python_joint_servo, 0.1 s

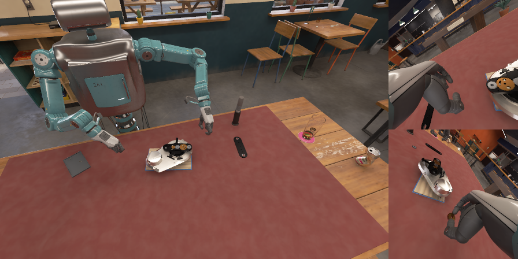R joints 36 11 -40 107 32 -84 2, 451 -7 125, -5 2 -100, 66 75 -2, 8, tips 17 31 107, 18 62 108, 6 45 63. L joints -9 76 2 108 54 -41 43, 470 453 146, 13 -17 -98, -97 -22 -9, 18, tips 17 -24 106, 17 -70 108, 6 -44 74. Torso joints 314. Base. Camera 1103 199 850, -67 21 -71, 29 96 1
right.servo_j([0.620, 0.195, -0.690, 1.875, 0.558, -1.466, 0.033])
right.gripper.move(0.008)
right.move_thumb(0.017, 0.031, 0.107)
right.move_index(0.018, 0.062, 0.108)
right.move_middle(0.006, 0.045, 0.063)
left.servo_j([-0.150, 1.322, 0.034, 1.893, 0.944, -0.716, 0.746])
left.gripper.move(0.018)
left.move_thumb(0.017, -0.024, 0.106)
left.move_index(0.017, -0.070, 0.108)
left.move_middle(0.006, -0.044, 0.074)
torso.move(0.314)
base.move(0.000, 0.000, 0.000)

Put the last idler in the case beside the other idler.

right.servo_j([0.732, 0.149, -0.826, 1.781, 0.565, -1.415, 0.132])
right.gripper.move(0.000)
right.move_thumb(0.018, 0.036, 0.104)
right.move_index(0.019, 0.057, 0.105)
left.servo_j([-0.153, 1.323, 0.036, 1.893, 0.946, -0.715, 0.746])
left.move_thumb(0.016, -0.024, 0.106)
left.move_index(0.017, -0.069, 0.107)
